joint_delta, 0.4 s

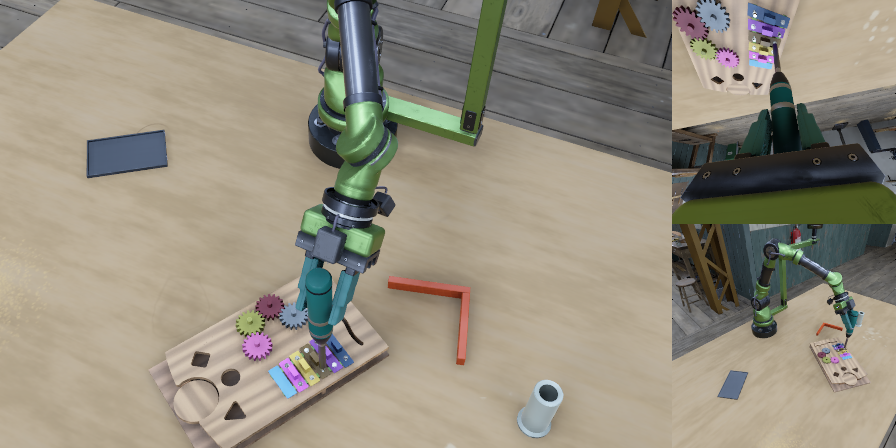R joints -11 17 17 102 -48 42 44, 486 168 202, 57 -2 -82, 5 100 1, 37. Camera 936 397 993, -57 -26 -78, -42 91 0

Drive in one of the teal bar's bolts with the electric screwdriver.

R478507486495474520547464
